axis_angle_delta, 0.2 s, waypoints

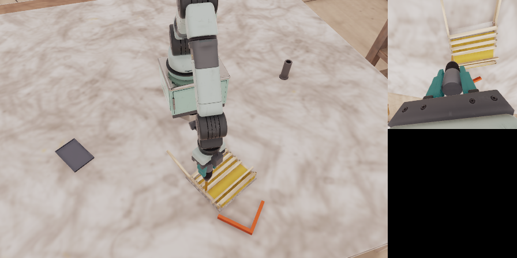R 458 -94 204, -1 0 -100, -41 91 0, 36. Camera 901 -280 1010, -59 19 -78, 30 95 0

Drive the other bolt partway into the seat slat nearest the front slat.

position: 0.0 -0.1 -0.3; rotation: 0.33 -0.26 -0.90 0.1; gripper: 0.0
